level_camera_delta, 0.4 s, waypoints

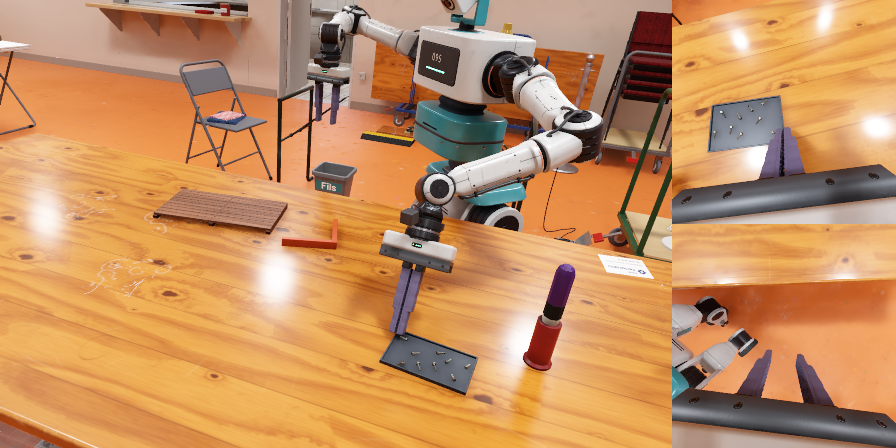R -6 392 1566, 0 100 0, -86 0 51, 44. L 152 551 713, -20 88 -44, -90 2 44, 3. Base. Camera 570, 3 44 90, 100 -7 0

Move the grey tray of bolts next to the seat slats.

R500500500 L485500530502501501498 B500500500
